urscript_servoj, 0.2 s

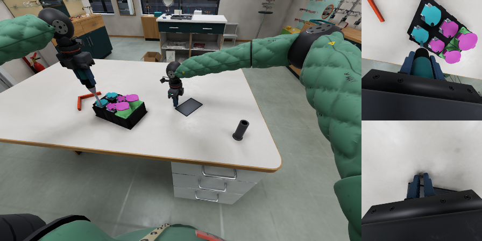R joints 101 13 -113 91 -80 69 -4, 773 117 12, 0 0 -100, 98 -21 0, 11. L joints 102 78 -89 117 97 -100 39, 625 485 218, 0 1 -100, -1 -100 -1, 36. Torso joints 523. Base. Camera 141 15 523, 69 8 -72, 12 -99 0
servoj([1.7544, 0.2217, -1.9732, 1.5809, -1.3890, 1.2057, -0.0716]) # right
rq_move(230) # right
servoj([1.7786, 1.3646, -1.5577, 2.0457, 1.6963, -1.7436, 0.6848]) # left
rq_move(172) # left
set_torso([0.523])
set_base([0.000, 0.000, 0.0000])

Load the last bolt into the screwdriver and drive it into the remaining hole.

servoj([1.7530, 0.2213, -1.9741, 1.5798, -1.3892, 1.2057, -0.0723]) # right
rq_move(237) # right
servoj([1.7774, 1.3653, -1.5583, 2.0462, 1.6957, -1.7408, 0.6846]) # left
rq_move(187) # left
set_base([0.000, 0.000, -0.0003])
